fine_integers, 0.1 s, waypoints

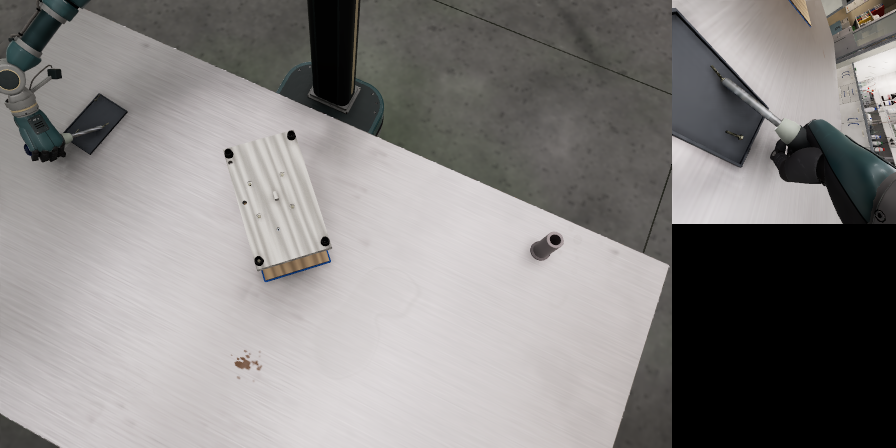R 665 -416 16, 36 -18 -91, 29 95 -7, 0, tips 35 64 102, 20 38 67, 6 37 67, -9 33 62, -22 32 59. Base. Camera 885 477 1310, -28 -13 -95, -44 90 1
66541,-41577,1588,3896,27112,-1802,0,3500,6428,10212,2030,3811,6695,566,3678,6681,-930,3333,6241,-2202,3188,5927,0,0,0

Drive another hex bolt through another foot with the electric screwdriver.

65967,-41653,1467,3804,27011,-1861,0,3451,6541,10140,2045,4487,5782,507,4394,5996,-1031,4128,5521,-2208,4186,4919,10,-39,-2
